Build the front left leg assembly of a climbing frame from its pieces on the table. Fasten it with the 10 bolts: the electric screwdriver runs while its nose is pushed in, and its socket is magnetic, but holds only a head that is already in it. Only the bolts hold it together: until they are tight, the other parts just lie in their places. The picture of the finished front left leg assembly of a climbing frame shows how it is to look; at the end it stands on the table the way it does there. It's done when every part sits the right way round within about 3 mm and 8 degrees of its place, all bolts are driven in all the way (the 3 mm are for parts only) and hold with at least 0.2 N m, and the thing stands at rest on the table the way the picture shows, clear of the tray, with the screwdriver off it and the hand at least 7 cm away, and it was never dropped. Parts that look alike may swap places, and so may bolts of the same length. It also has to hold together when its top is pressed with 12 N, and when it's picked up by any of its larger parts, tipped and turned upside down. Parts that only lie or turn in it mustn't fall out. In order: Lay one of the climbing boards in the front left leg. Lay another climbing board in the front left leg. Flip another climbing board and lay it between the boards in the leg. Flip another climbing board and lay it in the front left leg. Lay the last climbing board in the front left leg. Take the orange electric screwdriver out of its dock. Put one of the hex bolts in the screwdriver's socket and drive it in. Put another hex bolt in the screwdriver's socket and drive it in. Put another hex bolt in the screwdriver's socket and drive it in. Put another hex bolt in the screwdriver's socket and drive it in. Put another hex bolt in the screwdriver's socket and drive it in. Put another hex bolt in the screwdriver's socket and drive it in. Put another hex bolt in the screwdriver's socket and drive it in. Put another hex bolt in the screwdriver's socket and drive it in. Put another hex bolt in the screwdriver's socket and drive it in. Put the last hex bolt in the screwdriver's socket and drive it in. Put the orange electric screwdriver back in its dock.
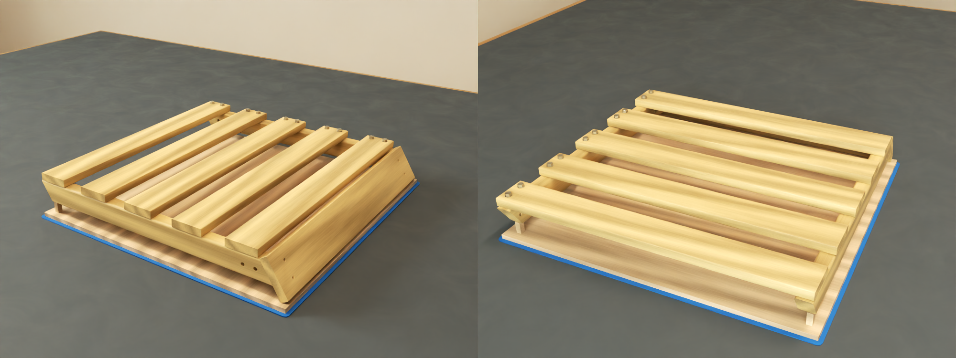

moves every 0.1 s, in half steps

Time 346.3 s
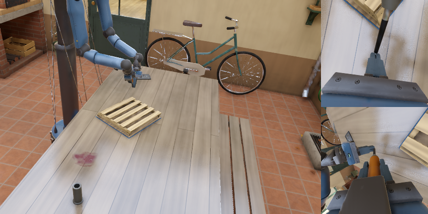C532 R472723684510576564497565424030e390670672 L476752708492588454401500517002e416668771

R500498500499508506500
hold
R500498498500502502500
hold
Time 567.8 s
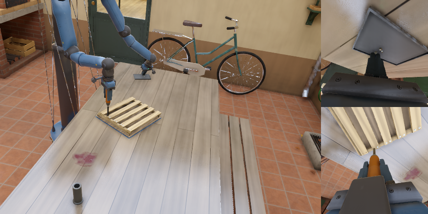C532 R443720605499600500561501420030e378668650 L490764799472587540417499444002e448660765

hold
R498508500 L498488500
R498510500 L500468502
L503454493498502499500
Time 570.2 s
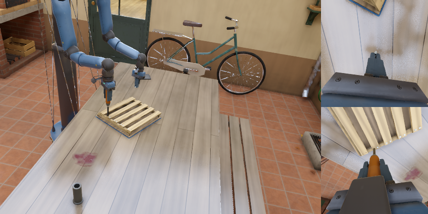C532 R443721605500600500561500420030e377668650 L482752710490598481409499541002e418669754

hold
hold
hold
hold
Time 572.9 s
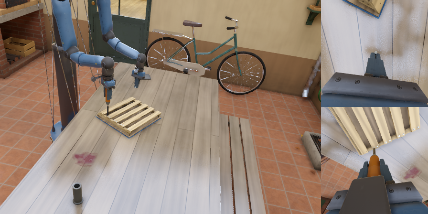C532 R443717605500600500560500420030e377668650 L481752709490597480409500542002e418669754

R500464502
R500472500
R500480500
R500490500
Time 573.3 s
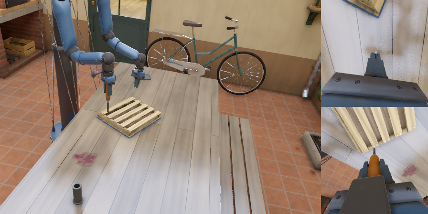C532 R443711605499600500560500420030e378668650 L481752709490597479409500542002e418669754

R500494500
hold
hold
hold
hold
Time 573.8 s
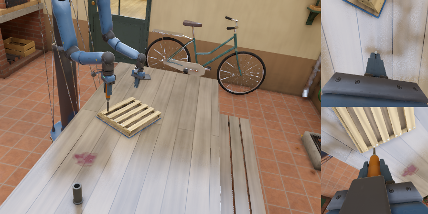C532 R443711605499600500560500420030e378668650 L481752709490597479409500542002e418669754

hold
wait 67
R507502511503506497500
R518506524505512495500
R531510544508522492500
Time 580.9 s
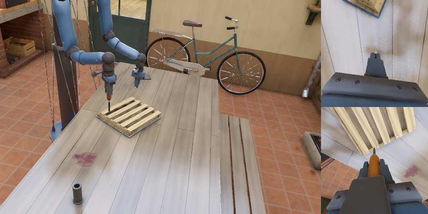C532 R445712608501600502557501418030e378668650 L481752709490597479409500542002e418669754

R541512562514530489500
R544514572518534490500
R541514577520536491500
R539512577522536491500
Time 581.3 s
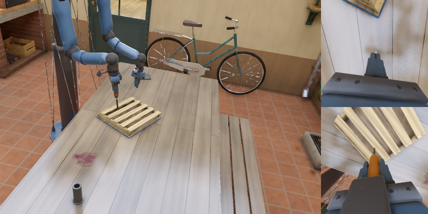C532 R454715623510599513535508407030e378668653 L481752709490597479409500542002e418669754

R535508576523536493500
R530506575524534496500
R526506576526534498500
R524504576527534500500
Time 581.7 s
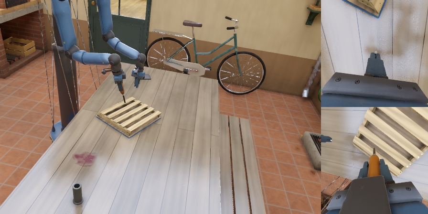C532 R461717639519595526510525404030e376669655 L481752709490597479409500542002e418669754

R522502575528534504500
R520500573528532506500
R517500572526532506500
R512498569527532508500
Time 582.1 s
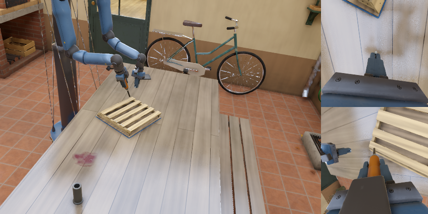C532 R465718653522590538488541410030e375669657 L481752709490597479409500542002e418669754

R508498568529530510500
R506496567529530512500
R505494565528530514500
R504496561526526514500
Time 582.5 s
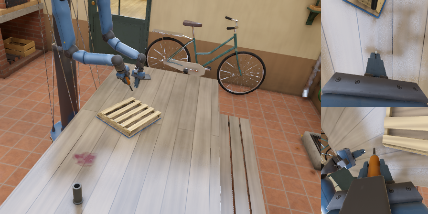C532 R467718670526582551462557428030e374669659 L481752709490597479409500542002e418669754

R501498555524524513500
R502502545519518510500
R504506534512512507500
R503506520
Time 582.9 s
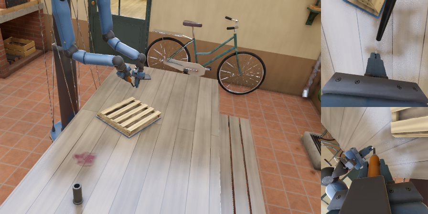C532 R468719680527576559447563442030e373670659 L481752709490597479409500542002e418669754

hold
hold
hold
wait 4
R500498500502500500500
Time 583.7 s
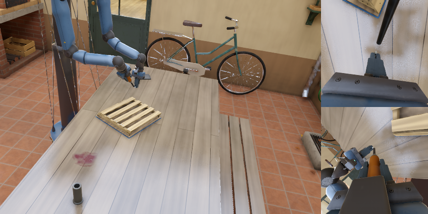C532 R468719681527576559447562443030e373670660 L481752709490597479409500542002e418669754

hold
hold
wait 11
R500498502
R505502511
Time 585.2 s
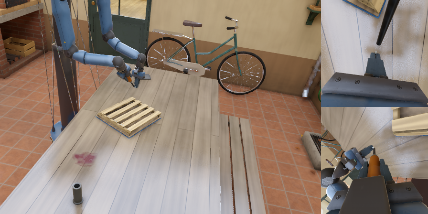C532 R469720681527576559447563443030e373669660 L481752709490597479409500542002e418669754

R511506520
R511510520
R506510515
R504508507
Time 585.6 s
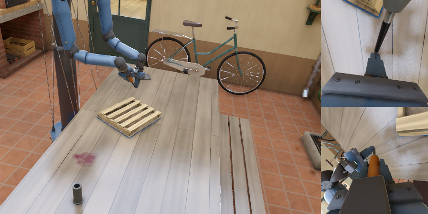C532 R470722685527576559447563443030e375669660 L481752709490597479409500542002e418669754

R501506504 L500496500
R501502504
hold
R499498502
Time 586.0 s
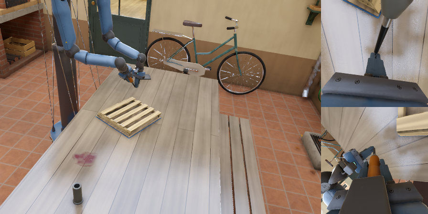C532 R471723686527576559447563443030e375669660 L481751709490597479409500542002e418669754

R498500500
L500500500
R500500498
hold
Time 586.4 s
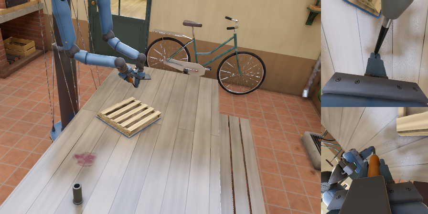C532 R471723685527576560447563443030e375669660 L481752709490597479409500542002e418669754

R502498500
R500496502
R497496503
R496500501
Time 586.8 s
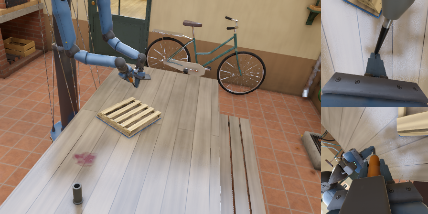C532 R471723686527576559447563443030e375669660 L481752709490597479409500542002e418669754

R498502499
R500500500501506506500
R500498502502512510500
R500498502498498499500
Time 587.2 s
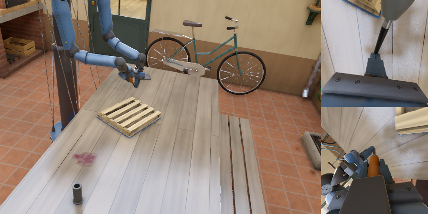C532 R471723686527576559442562447030e375669660 L481752709490597480409500542002e418669754

R500500500492480485500
R500500500496486491500
R500500500503504503500
R498500500502508508500
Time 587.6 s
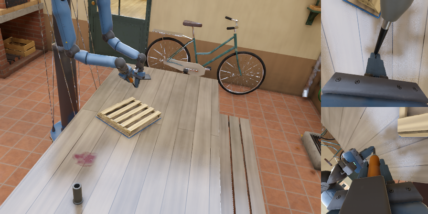C532 R471723686527576559448563443030e375669660 L481752709490597479409500543002e418669754

R498498500501504504500
hold
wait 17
L500500500500500500514
L500500500500500500507
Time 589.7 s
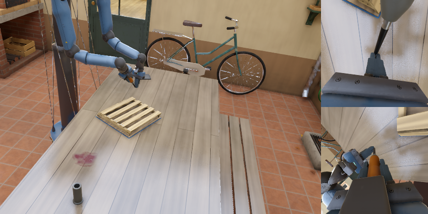C532 R471723686527576559447563443030e375669660 L481752709490597479409500543002e418669754

hold
hold
hold
hold
L501496504502498500500
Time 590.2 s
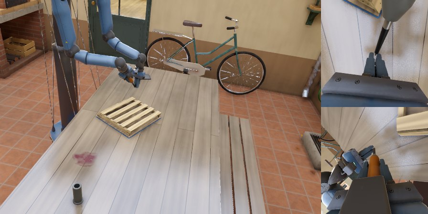C532 R471723686526576559447563443030e375669660 L481752709490597479409500543007e418669754

L508488517502492500500
R497494497 L519486535504482501500
R492480485500498498500 L530494559509466504500
R487470472495494495500 L539502577511456504500
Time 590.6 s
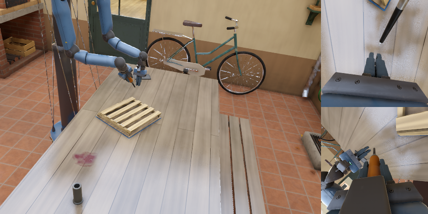C532 R470722685527576559447563443030e374669660 L485750717492598482404497529007e418669755

R481472465488486493500 L537506588513450503500
R479480462483478490500 L534508593514448505500
R476486458478472487500 L528508594514448505500
R473486455474468486500 L525506597513450503500
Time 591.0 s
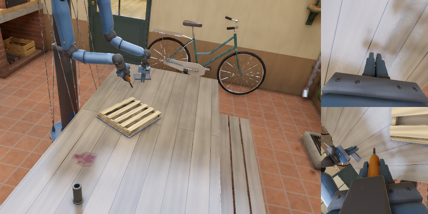C532 R466717676524581553462558428030e372670660 L493751737494599488401493490007e421669757

R472484451472468486500 L517506597513450503500
R470484450474466488500 L511506598514448505500
R468484450475466490500 L505504600514448505500
R466482451473466490500 L501504598513448503500
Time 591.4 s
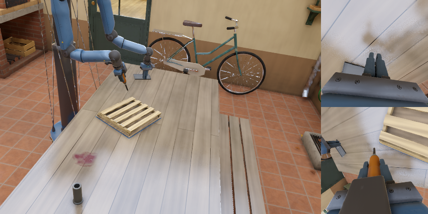C532 R459714665521589542487545411030e369670660 L495753758494600495412492452007e423669760

R463480449471464492500 L495504600513448503500
R462482443472464494500 L491502599514450505500
R468488427472466496500 L484502598514450505500
R473494414473466498500 L480504591514452505500
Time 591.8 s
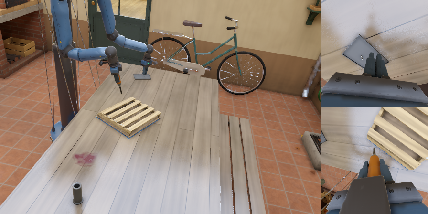C532 R452711652516595527514525404030e367670660 L493753780491600501437495422007e425668763

R473498404473464500500 L481510574511460504500
R468502401474464502500 L486514555509470502500
R462500400475464506500 L489522531507484503500
R458496401477462507500 L493522514504494501500
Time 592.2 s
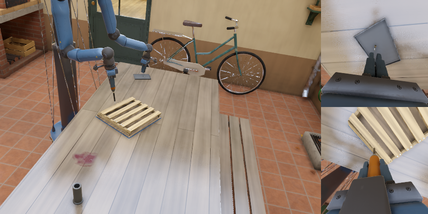C532 R445711631509599512539507408030e368670658 L489757792488599504457499410007e427668766

R456496410480464511500 L497512505
R457498424484470512500
R467506446490480509500 L500500500
R478512468493488506500
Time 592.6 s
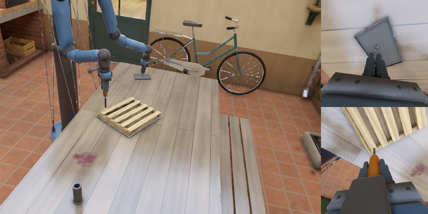C532 R436711614501600502558501419030e370670656 L489758793488599505458500409007e427668766

R491508488497494503500
R498500499
hold
hold
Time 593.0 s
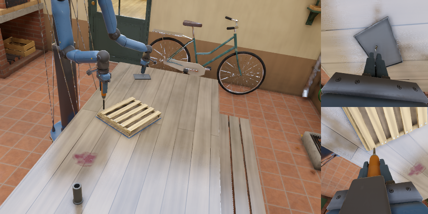C532 R435713613499600501560501420030e370670656 L489759793488599505458500409007e427668766

hold
hold
hold
hold
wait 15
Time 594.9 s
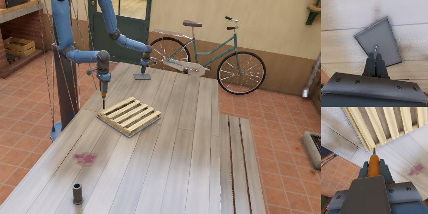C532 R435713613500600501560501420030e370670656 L489758793488599505458500409007e427668766

hold
hold
hold
R498504499 L500506498500498500500
R497512497 L499518496500494500500
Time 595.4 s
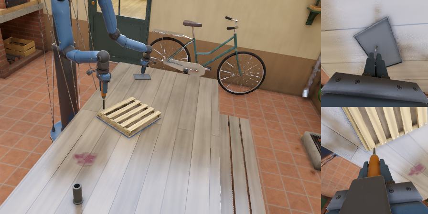C532 R435713613500600501560501420030e370670656 L489759793488599505458500409007e428667766

R497514497 L501524498500494500500
R498510499 L502526500
R500506500 L500522500
R500502500 L500514500
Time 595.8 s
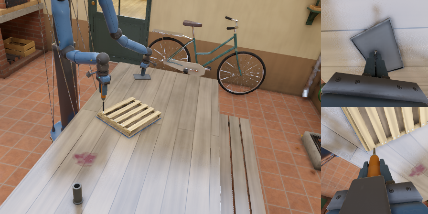C532 R434716612499600501560501420030e369670656 L489765792488599505461500408007e431667767

R500500500 L500506500
L498502500
R498500500 L498502500
hold
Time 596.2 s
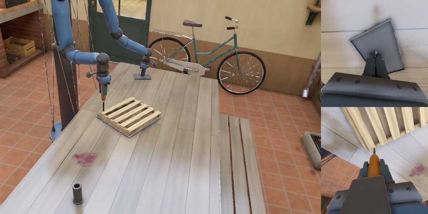C532 R434716612500600501560501420030e369670656 L489765792488599505461500408007e432666767

hold
R500498500
R500500500
R500502500
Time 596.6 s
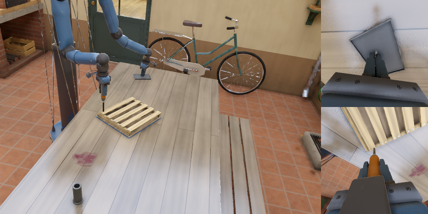C532 R434717612500600501560501420030e369670656 L489765792488599505461500408007e432666768

R500502502
hold
hold
hold
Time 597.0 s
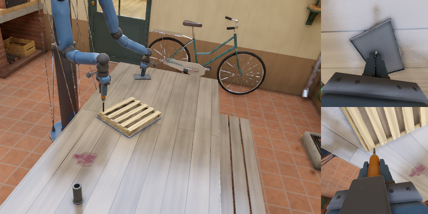C532 R434717612499600500560501420030e369670656 L489765792488599505461500408007e432666768

hold
hold
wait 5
L498502500500500500493
R500500500
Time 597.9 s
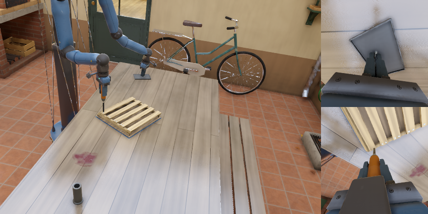C532 R434717612500600501560501420030e369670656 L489765792488599505461500408007e432666767

R500502500
R500502500
R500502500 L500502500
hold
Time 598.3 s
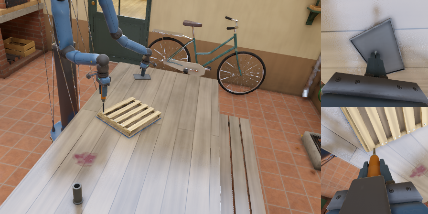C532 R434718612500600501560501420030e369670656 L489765792488599505461500408002e431666767

R500500500
hold
R500500500
hold
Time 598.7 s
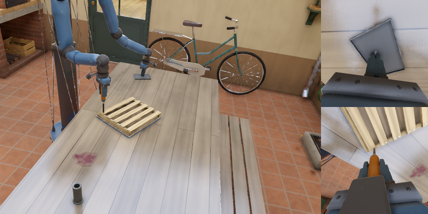C532 R434719612500600501560501420030e369670656 L489765792488599505461500408002e431666767

R500500502
R500502502
R500506500
R500508500
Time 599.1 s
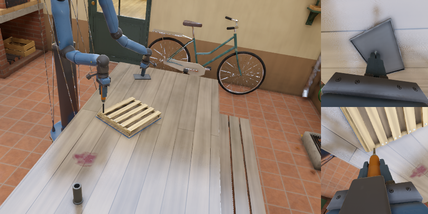C532 R434719612499600501560501420030e369670656 L489765792488599505461500408002e432666767

R500510500
R500510500
R500510500
hold
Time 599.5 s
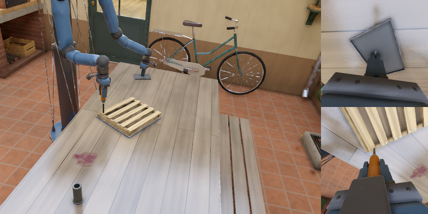C532 R434720612499600501560501420030e369670656 L489765792488599505461500408002e432666767

hold
hold
hold
hold
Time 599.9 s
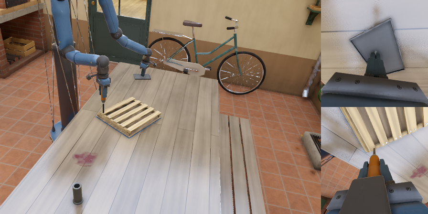C532 R434720612499600501560501420030e369670656 L489765792488599505461500408002e432666767

hold
hold
hold
hold
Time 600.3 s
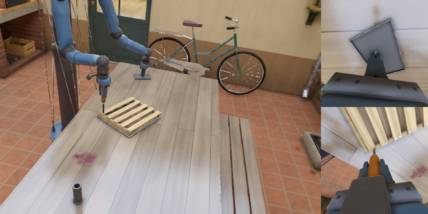C532 R434720612499600501560501420030e369670656 L489765792488599505461500408002e432666767

hold
hold
hold
R500508500 L500492500
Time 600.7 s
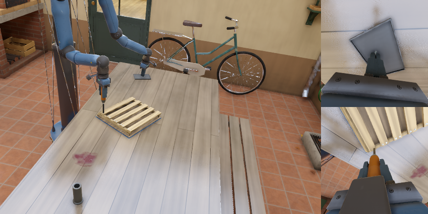C532 R434720612499600501560501420030e369670656 L489765792488599505461500408002e432666767

L500474500
R500510500 L501458496498502500500
L503450487496506501500
R498510500 L506462466492516500500
